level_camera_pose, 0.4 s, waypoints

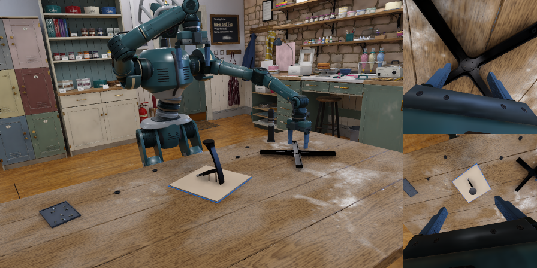R -30 34 1120, 0 100 0, 87 0 50, 110. L 450 452 1314, -1 100 0, 51 1 -86, 84. Base. Camera 515, -2 27 96, 100 6 0
R493508530500600500587500550110 L613613578499600500551501414084 B500500500

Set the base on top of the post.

L611624578499600500551500414084
